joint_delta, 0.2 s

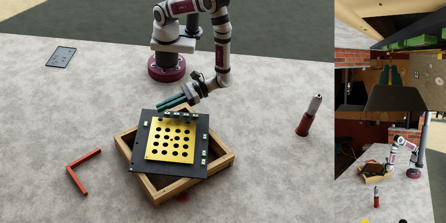R joints -45 51 118 -98 93 -35, 343 28 119, 45 -85 -27, 89 45 5, 6. Camera 1135 170 966, -67 -10 -73, -15 99 0

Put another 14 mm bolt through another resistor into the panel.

R402514559446523552494
